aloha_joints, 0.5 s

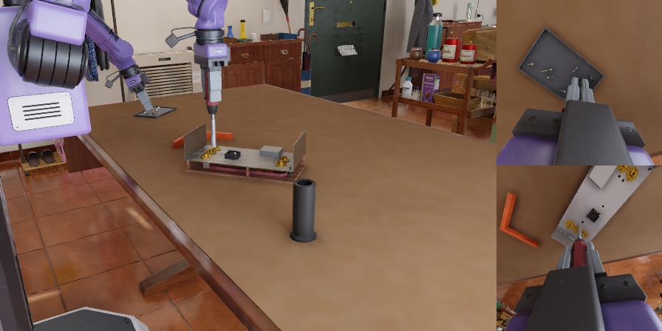R joints 164 -6 22 113 16 -58 41, 427 -94 940, 0 0 -100, -4 -100 0, 28. L joints 165 53 -31 105 -18 -29 -46, 440 511 794, 35 -15 -93, -38 -92 0, 7. Torso joints 657. Base. Camera -7 -1072 1155, 45 82 -35, 88 -48 -2
[2.887, 0.920, -0.542, 1.839, -0.320, -0.502, -0.803, 0.07, 2.865, -0.110, 0.387, 1.974, 0.271, -1.019, 0.720, 0.30, 0.657, 0.000, 0.000, 0.000]

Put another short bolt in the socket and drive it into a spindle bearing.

[2.856, 0.936, -0.525, 1.828, -0.331, -0.485, -0.807, 0.09, 2.867, -0.110, 0.387, 1.974, 0.271, -1.019, 0.720, 0.00, 0.657, 0.000, 0.000, 0.000]
